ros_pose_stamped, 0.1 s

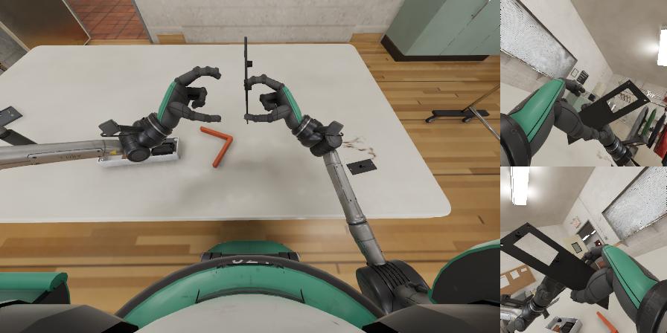R 480 1 215, 0 100 1, 86 -1 50, 65, tips 16 7 124, 23 87 125, 6 87 125, -10 43 56, -22 42 51. L 460 80 243, 2 -100 1, -86 -3 -50, 85, tips 15 4 124, 23 -97 125, 6 -96 126, -9 -40 66, -22 -39 60. Base. Head 0 52. Camera 137 0 494, 49 0 -87, 0 -100 0
right_pose: {position: {x: 0.4802, y: 0.0012, z: 0.2155}, orientation: {x: -0.350, y: -0.609, z: -0.617, w: 0.355}}
right_gripper: {position: 0.0648}
right_thumb: {thumb_x: 0.0155, thumb_y: 0.0071, thumb_z: 0.1245}
right_index: {index_x: 0.0234, index_y: 0.0870, index_z: 0.1254}
right_middle: {middle_x: 0.0059, middle_y: 0.0868, middle_z: 0.1251}
right_ring: {ring_x: -0.0101, ring_y: 0.0428, ring_z: 0.0559}
right_little: {little_x: -0.0221, little_y: 0.0422, little_z: 0.0507}
left_pose: {position: {x: 0.4604, y: 0.0801, z: 0.2433}, orientation: {x: 0.358, y: -0.605, z: 0.621, w: 0.348}}
left_gripper: {position: 0.0853}
left_thumb: {thumb_x: 0.0146, thumb_y: 0.0035, thumb_z: 0.1243}
left_index: {index_x: 0.0235, index_y: -0.0972, index_z: 0.1251}
left_middle: {middle_x: 0.0059, middle_y: -0.0964, middle_z: 0.1256}
left_ring: {ring_x: -0.0095, ring_y: -0.0399, ring_z: 0.0659}
left_little: {little_x: -0.0217, little_y: -0.0392, little_z: 0.0596}
base: {forward: 0.0000, left: 0.0000, turn_left: 0.000}
head: {pan: 0.000, tilt: 0.909}

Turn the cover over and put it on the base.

right_pose: {position: {x: 0.4801, y: 0.0011, z: 0.2152}, orientation: {x: -0.350, y: -0.609, z: -0.617, w: 0.355}}
right_gripper: {position: 0.0499}
right_thumb: {thumb_x: 0.0171, thumb_y: 0.0291, thumb_z: 0.1224}
right_index: {index_x: 0.0227, index_y: 0.0765, index_z: 0.1252}
right_middle: {middle_x: 0.0059, middle_y: 0.0764, middle_z: 0.1241}
right_ring: {ring_x: -0.0102, ring_y: 0.0430, ring_z: 0.0557}
right_little: {little_x: -0.0217, little_y: 0.0422, little_z: 0.0506}
left_pose: {position: {x: 0.4607, y: 0.0541, z: 0.2429}, orientation: {x: 0.359, y: -0.604, z: 0.621, w: 0.347}}
left_thumb: {thumb_x: 0.0146, thumb_y: 0.0037, thumb_z: 0.1242}
left_index: {index_x: 0.0234, index_y: -0.0972, index_z: 0.1250}
left_middle: {middle_x: 0.0059, middle_y: -0.0965, middle_z: 0.1256}
left_little: {little_x: -0.0214, little_y: -0.0392, little_z: 0.0590}
base: {forward: 0.0002, left: 0.0000, turn_left: 0.000}
head: {pan: 0.002, tilt: 0.909}
